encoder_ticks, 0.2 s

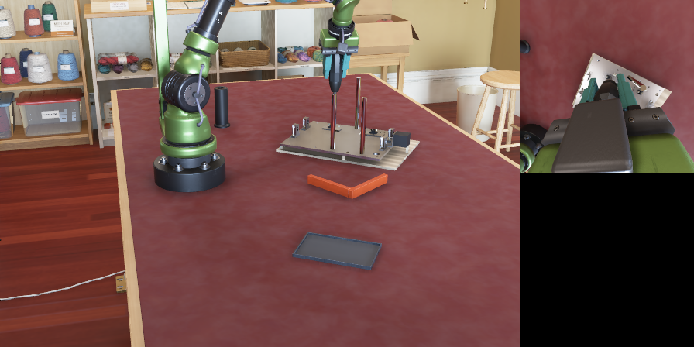R joints -22 24 -6 91 -133 -70 118, 428 217 183, 3 38 -93, 100 -7 0, 37. Camera -162 -1522 617, 20 91 -37, 98 -22 -1
1795,2317,1980,3084,529,1250,3388,37

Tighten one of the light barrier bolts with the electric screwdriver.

1796,2319,1980,3090,529,1260,3380,20
